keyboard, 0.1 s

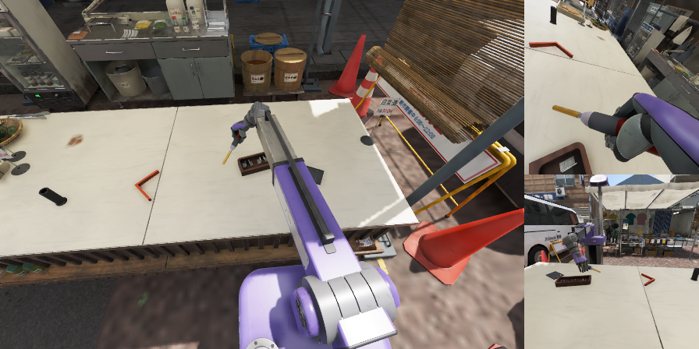R -119 748 751, -5 99 -15, -84 4 54, 2, tips 13 43 119, 21 62 123, 4 57 122, -12 57 120, -27 58 108. Base. Head -5 54. Camera 1653, 0 81 59, 100 0 0

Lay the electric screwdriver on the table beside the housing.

> a5 f7 s8 k1 e3 j3 x2
